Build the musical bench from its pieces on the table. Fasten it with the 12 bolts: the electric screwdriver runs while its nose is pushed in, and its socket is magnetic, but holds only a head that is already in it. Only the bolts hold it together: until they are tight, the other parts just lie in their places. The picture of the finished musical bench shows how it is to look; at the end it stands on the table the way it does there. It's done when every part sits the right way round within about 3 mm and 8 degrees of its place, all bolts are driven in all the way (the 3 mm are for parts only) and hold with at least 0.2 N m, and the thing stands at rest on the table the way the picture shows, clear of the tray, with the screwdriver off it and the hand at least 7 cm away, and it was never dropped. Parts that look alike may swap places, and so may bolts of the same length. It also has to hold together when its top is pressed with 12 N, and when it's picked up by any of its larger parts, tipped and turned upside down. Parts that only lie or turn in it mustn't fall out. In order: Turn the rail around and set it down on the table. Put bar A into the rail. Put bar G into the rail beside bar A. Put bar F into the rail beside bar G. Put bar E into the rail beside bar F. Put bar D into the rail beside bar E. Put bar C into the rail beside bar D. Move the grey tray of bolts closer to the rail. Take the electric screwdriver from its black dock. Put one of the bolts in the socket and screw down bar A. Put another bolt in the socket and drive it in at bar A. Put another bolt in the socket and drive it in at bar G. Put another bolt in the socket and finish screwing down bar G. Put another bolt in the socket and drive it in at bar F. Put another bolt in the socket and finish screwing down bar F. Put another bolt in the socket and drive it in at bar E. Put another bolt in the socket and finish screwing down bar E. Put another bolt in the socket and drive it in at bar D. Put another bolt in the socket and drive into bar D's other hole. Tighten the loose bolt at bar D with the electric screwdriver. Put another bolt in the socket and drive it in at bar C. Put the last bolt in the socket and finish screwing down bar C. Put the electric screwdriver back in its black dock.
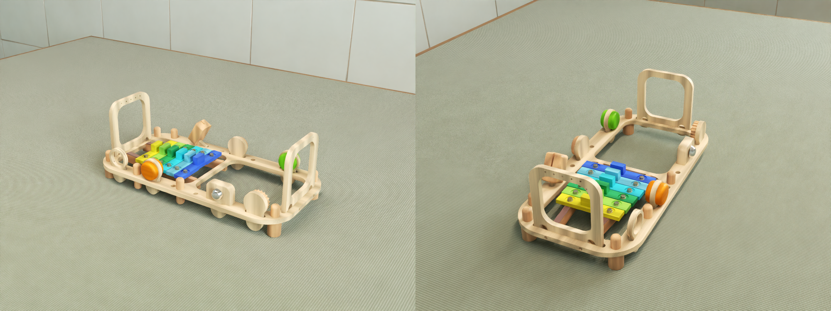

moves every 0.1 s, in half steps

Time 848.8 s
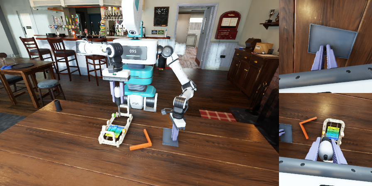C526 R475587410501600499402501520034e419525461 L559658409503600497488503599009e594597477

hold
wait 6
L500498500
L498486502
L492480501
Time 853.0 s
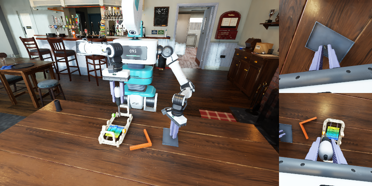C526 R475587410501600499402501520034e419525461 L559655412504600498454503589009e592599480

L509498506500472500500
L504500503500488500500
hold
hold
hold
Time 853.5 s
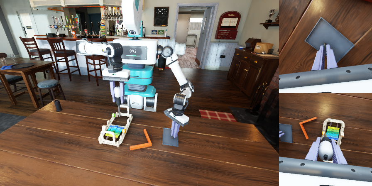C526 R475587410501600499402501520034e419525461 L561655413504600499443503582009e591600481

hold
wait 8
L500502500500504500500
L502508498500512500500
L502512498500512500500
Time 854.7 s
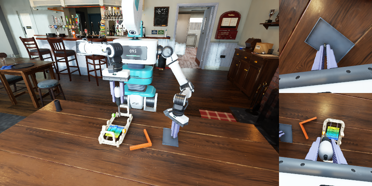C526 R475587410501600499402501520034e419525461 L561656413504600499447503585009e592600481

L502512500
L500508500
L500504500
L500504500
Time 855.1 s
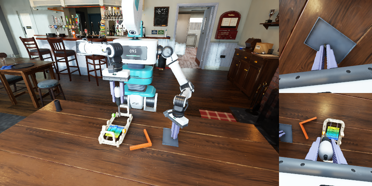C526 R475587410501600499402501520034e419525461 L561658413504600498449503586009e592600481

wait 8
L500502500500500500492
hold
hold
hold
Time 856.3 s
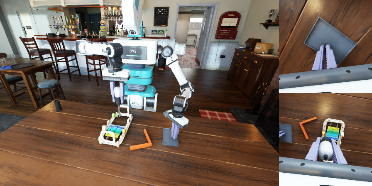C526 R475587410501600499402501520034e419525461 L561658413504600498449503586002e592600481

hold
hold
hold
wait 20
L493488503
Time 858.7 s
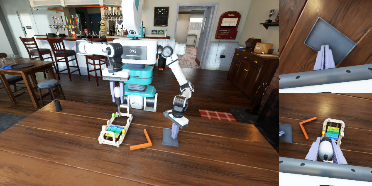C526 R475587410501600499402501520034e419525461 L561658413504600499449503586002e592600481

L485468504500502500500
L476454500494528501500e512486490
L468450498486560502500
L465458500480578501500
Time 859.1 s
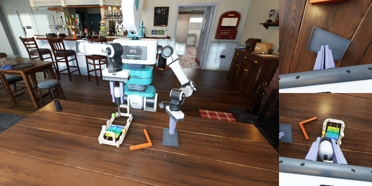C526 R475587410501600499402501520034e419525461 L554648412502599489477511597002e594598480

L461468501478586498500
L458476499477588494500
L458482497475588492500
L458488499473586489500
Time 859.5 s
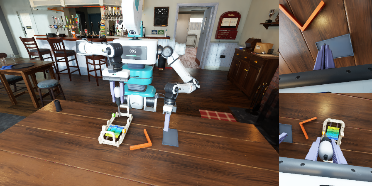C526 R475587410501600499402501520034e419525461 L543642411494596472544528585002e601593481

L457492501474586485500e528474501
L459492501473584481500
L462490497470582476500
L464488498468582474500
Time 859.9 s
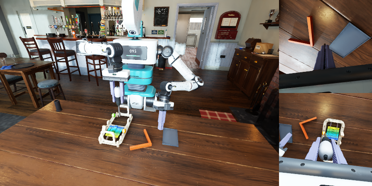C526 R475587410501600499402501520034e419525461 L532640412486589457589530533002e606588480

L464486500468580472500
L464488500467578468500
L462490499466576464500
L462490499464574461500
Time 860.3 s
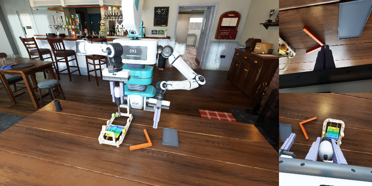C526 R475587410501600499402501520034e419525461 L523638413479581445595505470002e607585479

L462490499465572457500
L464488500463570455500
L464488498462568453500
L464490500460564448500e490496478
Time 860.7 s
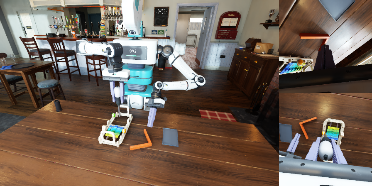C526 R475587410501600499402501520034e419525461 L515636414474572435561460432002e606584476

L463488502461562446500
L465488500463556447500
L467490500464550449500
L471492501466546451500
